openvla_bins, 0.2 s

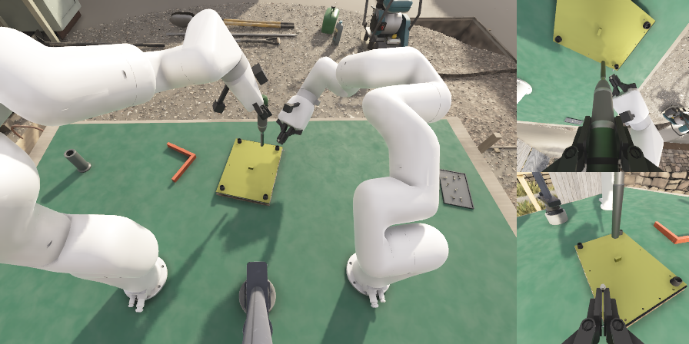R 89 -126 911, -51 86 6, -78 -50 39, 2. L 10 -183 710, 45 40 80, -24 -81 53, 30. Camera 795, 0 -55 -84

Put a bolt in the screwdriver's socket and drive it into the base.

113 138 121 132 118 128 0 140 127 128 128 132 134 1
